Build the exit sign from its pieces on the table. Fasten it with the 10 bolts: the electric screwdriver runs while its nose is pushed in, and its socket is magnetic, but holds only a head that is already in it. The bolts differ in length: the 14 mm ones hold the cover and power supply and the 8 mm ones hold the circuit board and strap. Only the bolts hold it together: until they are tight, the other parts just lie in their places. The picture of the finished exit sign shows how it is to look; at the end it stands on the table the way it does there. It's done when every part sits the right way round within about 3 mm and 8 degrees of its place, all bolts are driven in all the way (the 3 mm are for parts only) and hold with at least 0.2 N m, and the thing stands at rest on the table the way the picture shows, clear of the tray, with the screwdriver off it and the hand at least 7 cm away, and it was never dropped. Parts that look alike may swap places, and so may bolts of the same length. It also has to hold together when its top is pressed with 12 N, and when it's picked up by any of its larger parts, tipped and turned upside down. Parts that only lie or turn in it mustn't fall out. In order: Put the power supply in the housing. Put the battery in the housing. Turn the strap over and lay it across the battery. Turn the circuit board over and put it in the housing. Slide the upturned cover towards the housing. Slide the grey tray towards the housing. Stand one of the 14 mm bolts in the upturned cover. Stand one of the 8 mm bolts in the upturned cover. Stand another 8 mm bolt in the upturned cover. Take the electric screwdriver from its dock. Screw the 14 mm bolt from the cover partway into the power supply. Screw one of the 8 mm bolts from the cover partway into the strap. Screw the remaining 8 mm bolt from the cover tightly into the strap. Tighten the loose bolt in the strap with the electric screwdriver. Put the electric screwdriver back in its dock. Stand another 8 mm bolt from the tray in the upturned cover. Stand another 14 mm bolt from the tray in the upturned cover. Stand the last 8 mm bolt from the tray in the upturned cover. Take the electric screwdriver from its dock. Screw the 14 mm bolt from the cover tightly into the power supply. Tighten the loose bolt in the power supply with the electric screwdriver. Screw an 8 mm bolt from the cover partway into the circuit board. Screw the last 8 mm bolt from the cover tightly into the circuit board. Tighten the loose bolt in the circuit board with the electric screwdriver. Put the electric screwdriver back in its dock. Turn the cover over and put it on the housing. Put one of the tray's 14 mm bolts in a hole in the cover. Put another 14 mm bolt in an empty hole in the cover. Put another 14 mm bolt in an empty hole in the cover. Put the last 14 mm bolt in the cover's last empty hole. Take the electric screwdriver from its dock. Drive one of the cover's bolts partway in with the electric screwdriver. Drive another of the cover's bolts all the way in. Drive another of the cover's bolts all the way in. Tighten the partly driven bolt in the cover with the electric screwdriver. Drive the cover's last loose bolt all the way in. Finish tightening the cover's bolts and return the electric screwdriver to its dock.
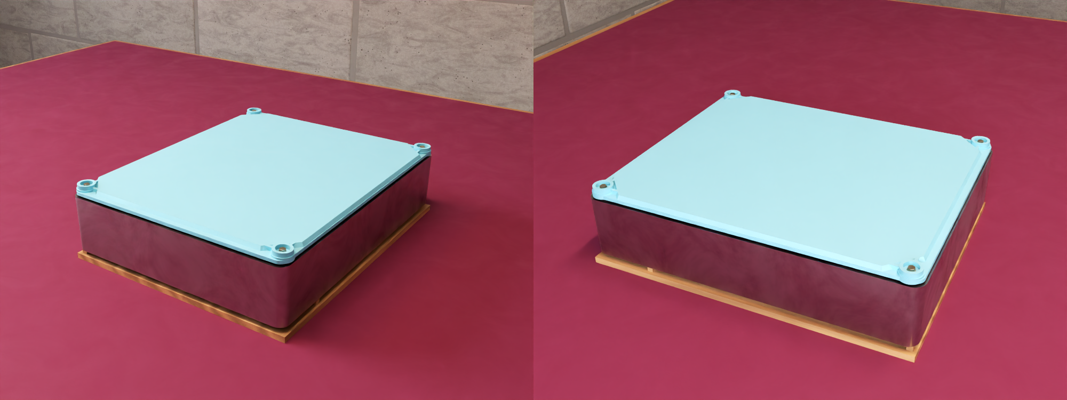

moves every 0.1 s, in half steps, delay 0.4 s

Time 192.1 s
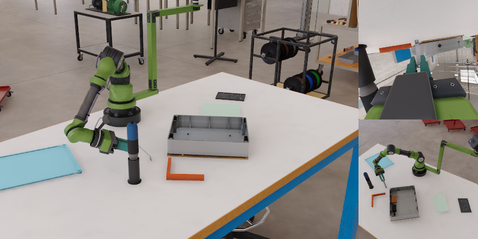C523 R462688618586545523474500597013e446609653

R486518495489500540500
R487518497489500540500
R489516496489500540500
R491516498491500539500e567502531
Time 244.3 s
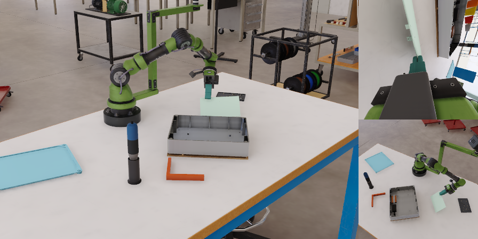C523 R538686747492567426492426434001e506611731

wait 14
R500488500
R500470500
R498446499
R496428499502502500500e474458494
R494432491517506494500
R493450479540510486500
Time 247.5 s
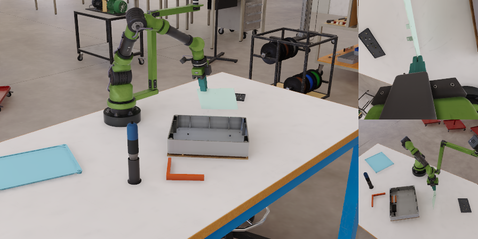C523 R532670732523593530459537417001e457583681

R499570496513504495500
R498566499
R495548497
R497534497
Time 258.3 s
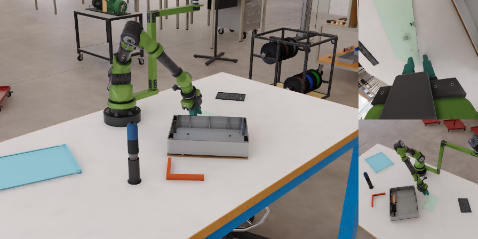C523 R525694718526589537449545427026e458589673

R549498499468506522500
R534498498475504516500
R520498499484502510500
R510500500493502504500
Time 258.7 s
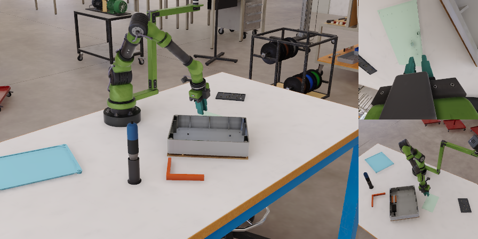C523 R534690717511598516441520422015e472587686

hold
R500500500
hold
hold
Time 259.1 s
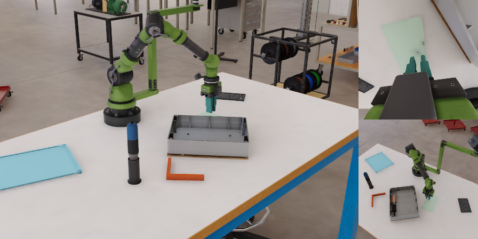C523 R540690717500600500437500422016e481589692

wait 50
R500502500
R500512500
R501524498
R500532498
R500534500
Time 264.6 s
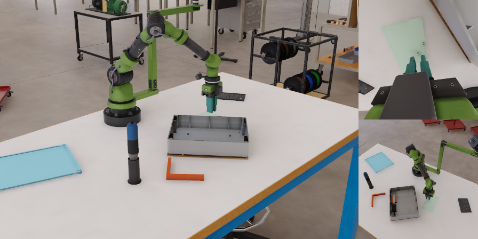C523 R540690717501600500437500422016e481589692

R498530500
R498524500
R498514500
R500506500
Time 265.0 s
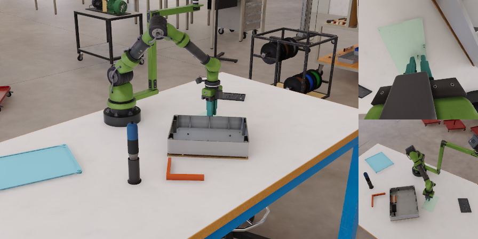C523 R540696717500600500437500422016e484591692

hold
hold
hold
hold
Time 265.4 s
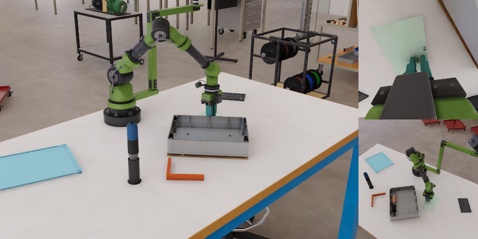C523 R540700717501600500437500422016e485593691

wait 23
R500500500500500502494
hold
hold
hold
R500500500500500500497
hold
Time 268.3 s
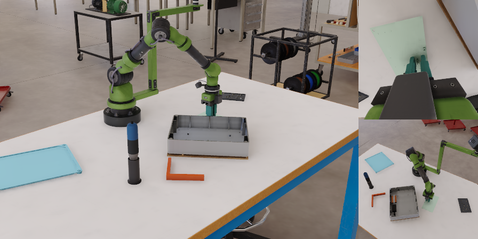C523 R540700717500600500437500422016e486593691

R500500500500500500497
hold
hold
R500500500500500498504
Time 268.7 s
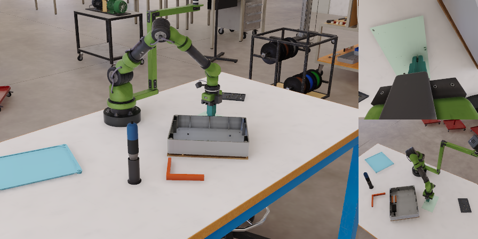C523 R540700717500600500437500422004e486593691

hold
R500500500500500500500
hold
hold
hold
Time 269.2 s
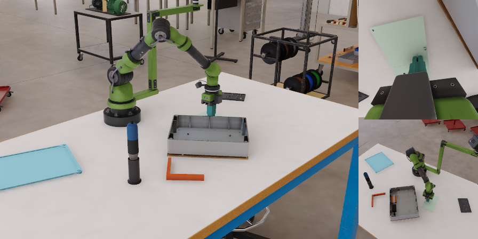C523 R540700717500600500437500422002e485593691

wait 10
R500496500
R502482500
R502462500
R500440500
R499426494500498500500
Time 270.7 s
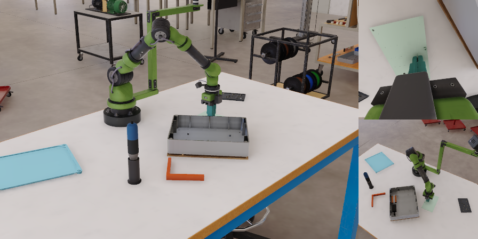C523 R540700717500600500437500422003e485593691

R496422474500492500500e454470499
R490432451500488500500
R490462422500480500500
R491488403499474502500
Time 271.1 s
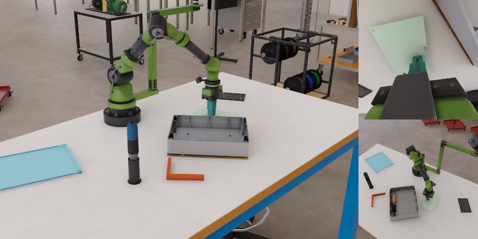C523 R540690717500600500437500422003e479587693

R489500394499474502500
R489500394500474500500
R490500398500472500500e478514458
R492500399498472500500
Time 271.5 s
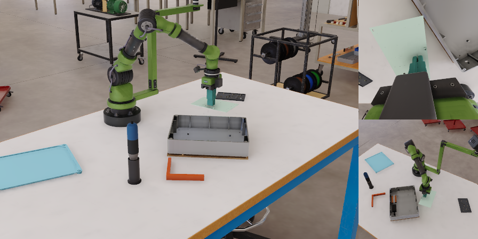C523 R539678704500600500447500415003e470584689

R490500399498474500500
R490500399500474500500
R491498401500474500500
R493502411500476500500
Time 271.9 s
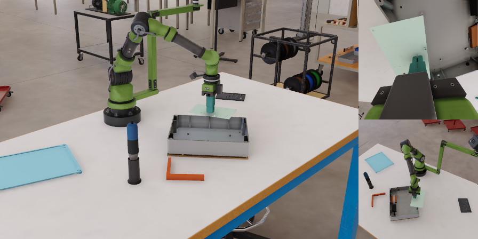C523 R536678681500600500465500406003e466587680

R495510435500482500500
R496522458498488500500
R501540479e507524478
R503552495
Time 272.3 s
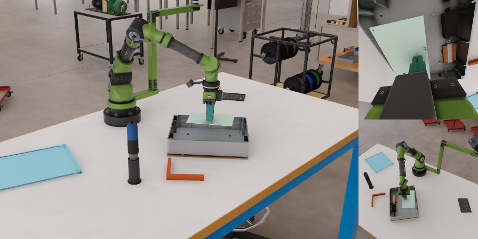C523 R534678659500600500484500401003e464592673

R500548500
R499534502
R500516500
hold
